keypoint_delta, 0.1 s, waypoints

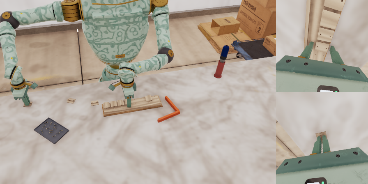R -602 935 903, 0 100 0, 8 0 -100, 6. L -53 924 905, 0 100 0, -23 0 97, 56. Base. Camera 1711, 0 69 73, 100 0 0

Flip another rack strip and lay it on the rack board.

R500491500500500494499500506 L501491499498499501499499501 B500500500
